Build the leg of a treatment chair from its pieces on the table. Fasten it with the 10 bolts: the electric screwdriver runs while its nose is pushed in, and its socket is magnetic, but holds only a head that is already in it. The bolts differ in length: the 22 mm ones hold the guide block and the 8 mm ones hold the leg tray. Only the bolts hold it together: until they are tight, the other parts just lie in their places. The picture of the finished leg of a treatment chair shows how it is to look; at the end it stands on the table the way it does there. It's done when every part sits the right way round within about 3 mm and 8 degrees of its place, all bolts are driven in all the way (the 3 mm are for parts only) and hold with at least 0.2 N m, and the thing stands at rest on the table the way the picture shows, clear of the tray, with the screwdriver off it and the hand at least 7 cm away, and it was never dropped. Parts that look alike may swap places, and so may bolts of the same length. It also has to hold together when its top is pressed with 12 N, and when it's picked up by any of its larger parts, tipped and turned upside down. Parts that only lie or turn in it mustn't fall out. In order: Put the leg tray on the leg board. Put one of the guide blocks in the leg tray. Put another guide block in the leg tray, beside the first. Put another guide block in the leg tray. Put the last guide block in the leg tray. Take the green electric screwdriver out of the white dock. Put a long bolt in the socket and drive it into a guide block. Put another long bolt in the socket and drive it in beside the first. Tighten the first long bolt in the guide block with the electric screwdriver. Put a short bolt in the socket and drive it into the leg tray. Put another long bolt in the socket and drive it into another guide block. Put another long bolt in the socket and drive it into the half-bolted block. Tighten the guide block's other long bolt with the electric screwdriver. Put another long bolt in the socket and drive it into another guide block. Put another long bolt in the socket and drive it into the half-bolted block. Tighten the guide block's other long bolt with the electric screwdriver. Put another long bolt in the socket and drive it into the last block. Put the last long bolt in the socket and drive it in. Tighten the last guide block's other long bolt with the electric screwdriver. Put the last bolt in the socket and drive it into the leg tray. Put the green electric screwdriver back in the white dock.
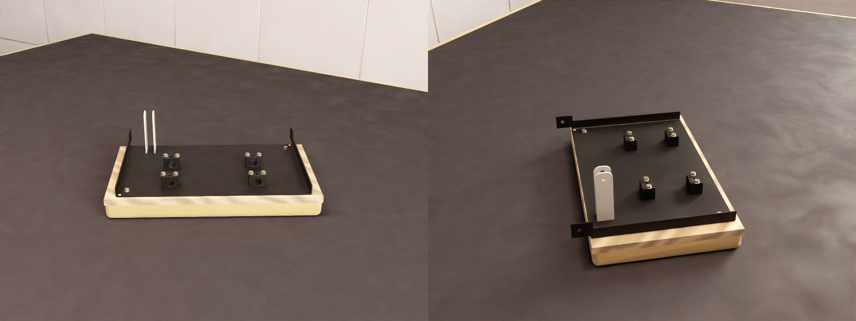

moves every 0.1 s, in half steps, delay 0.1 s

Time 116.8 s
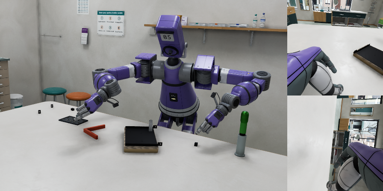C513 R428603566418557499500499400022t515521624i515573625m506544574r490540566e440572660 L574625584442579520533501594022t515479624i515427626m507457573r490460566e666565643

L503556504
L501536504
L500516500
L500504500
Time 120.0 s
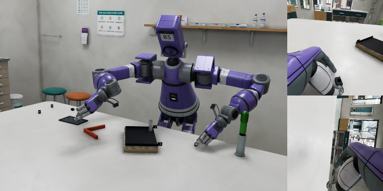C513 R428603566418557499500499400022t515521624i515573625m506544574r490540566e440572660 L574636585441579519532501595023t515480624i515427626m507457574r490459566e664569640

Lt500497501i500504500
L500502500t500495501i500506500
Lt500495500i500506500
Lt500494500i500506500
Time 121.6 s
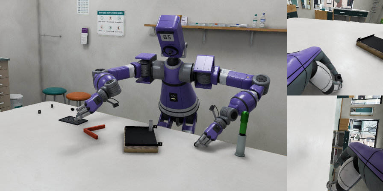C513 R428603566418557499500499400022t515521624i515573625m506544574r490540566e440572660 L574637585442579519531501595006t515470624i516439626m507456568r490459560e664569640

Lm500500497
Lm500500497r500499497
Lm500500497
Lm500499498r500499498
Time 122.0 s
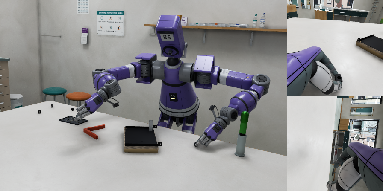C513 R428603566418557499500499400022t515521624i515573625m506544574r490540566e440572660 L574637585442579519531501595007t515470624i516439626m507456564r490458556e664569640

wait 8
Lt503483495
hold
hold
hold
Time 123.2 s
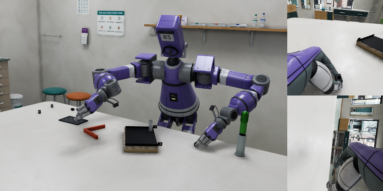C513 R428603566418557499500499400022t515521624i515573625m506544574r490540566e440572660 L574637585442579519531501595007t516470624i516439626m507455563r490457556e664569640

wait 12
Lt501483495
hold
hold
hold
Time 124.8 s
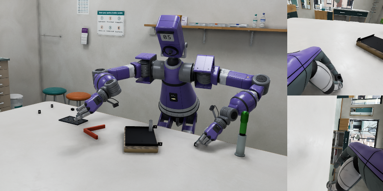C513 R428603566418557499500499400022t515521624i515573625m506544574r490540566e440572660 L574637585442579519531501595007t516470624i516439626m507455563r490457556e664569640

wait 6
L500498500
L500494500
L498482500500502500500
L494464499499508496500
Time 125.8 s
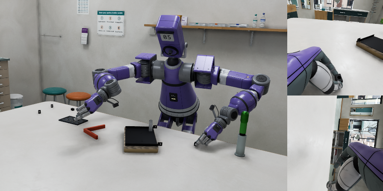C513 R428603566418557499500499400022t515521624i515573625m506544574r490540566e440572660 L573636585442579519532501595007t516470624i516439626m507455563r490457556e664569640

L485448496496520489500
L468436493491538481500
L454434494484552476500e476508455
L446442493479558473500
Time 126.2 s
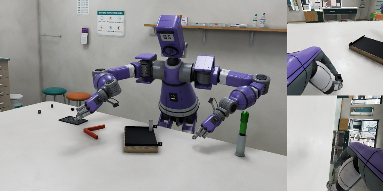C513 R428603566418557499500499400022t515521624i515573625m506544574r490540566e440572660 L568624584457586525553502585007t516469624i516439626m507455563r490457556e662569636

L444454493475560474500
L440464496474562476500
L439468496470564479500e444512431
L439474498469562483500
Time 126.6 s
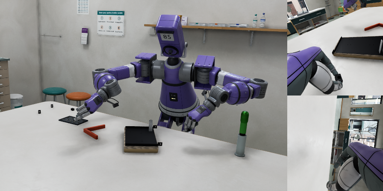C513 R428604566418557499500499400022t515521624i515573625m506544574r490540566e440572660 L557617583483596521584503553007t516469624i516439626m507455563r490457556e652572622

L441478498467562487500
L441482498466562490500
L441488498464562494500
L441492500463562498500e449502462
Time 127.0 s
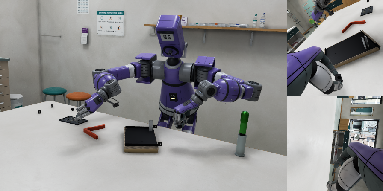C513 R428603566418557499500499400022t515521624i515573625m506544574r490540566e440572660 L546613582495600501599504511007t516469624i516439626m507455563r490457556e640574611

L443494500464562502500
L445496497463562506500
L447500497465562510500
L447504497466562514500
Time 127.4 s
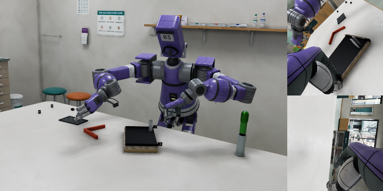C513 R428603566418557499500499400022t515521624i515573625m506544574r490540566e440572660 L534612581487597479594505466007t516469624i516439626m507455563r490457556e630576606

L449508497469560518500
L450512494469562521500
L452516490472562525500
L452518490476562526500e454534490
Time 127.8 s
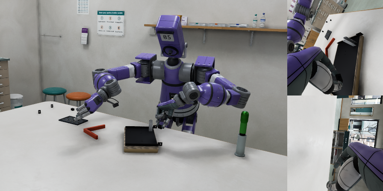C513 R428603566418557499500499400022t515521624i515573625m506544574r490540566e440572660 L523614580462588471569506428007t516469624i516439626m507455563r490457556e622582603

L454522490479562530500
L453528488481562532500
L457536487485558531500
L459542487487554531500
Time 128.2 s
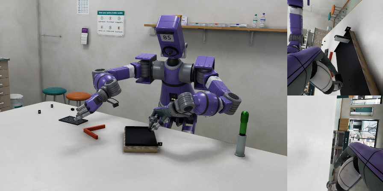C513 R428603566418557499500499400022t515521624i515573625m506544574r490540566e440573660 L512619578434573484531507405007t516469624i516439626m507455563r490457556e609590602

L465544488492544526500
L474544492495530517500
L483536495497516509500
L493526497e482500501
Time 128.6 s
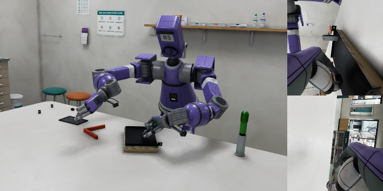C513 R428604566418557499500499400022t515521624i515573625m506544574r490540566e440573660 L506627577422563499507507400007t516469624i516439626m507455563r490457556e595595602

L498514498
hold
hold
hold
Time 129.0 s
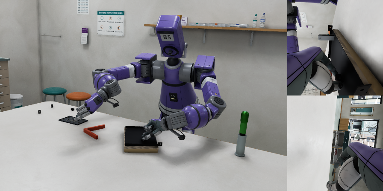C513 R428604566418557499500499400022t515521624i515573625m506544574r490540566e440572660 L506629577422563499507506400007t516469624i516439626m507455563r490457556e594594602

hold
Lt502483495
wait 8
Lt501483495
hold
hold
hold
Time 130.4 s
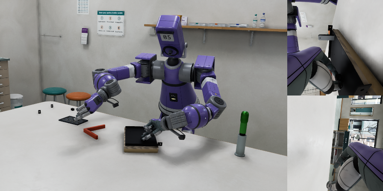C513 R428603566418557499500499400022t515521624i515573625m506544574r490540566e440572660 L506629577422563499507506400007t516469624i516439626m507455563r490457556e594594602

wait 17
L500502500498502500500
L498506502496504503500
L498508502496504503500
hold
hold
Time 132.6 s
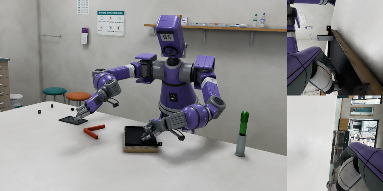C513 R428603566418557499500499400022t515521624i515573625m506544574r490540566e440572660 L506630577421562499505504400007t516469624i516439626m507455563r490457556e594595602

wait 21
Lt502483495
hold
hold
hold
L502502500499500504500
L502502500498500511500
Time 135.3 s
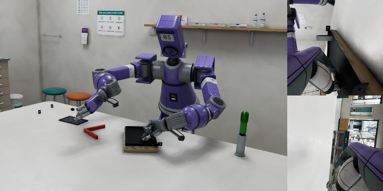C513 R428603566418557499500499400022t515521624i515573625m506544574r490540566e440572660 L506630577421562499504504400007t516469624i516439626m507455563r490457556e594595603

L502502498500500512500
L502502498500500512500
L500500500
hold
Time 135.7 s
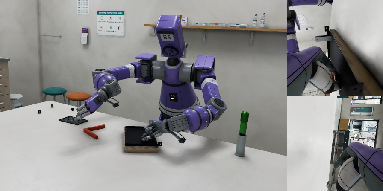C513 R428603566418557499500499400022t515521624i515573625m506544574r490540566e440572660 L506630577417555499504504400007t516469624i516439626m507455563r490457556e596597604

hold
hold
hold
hold
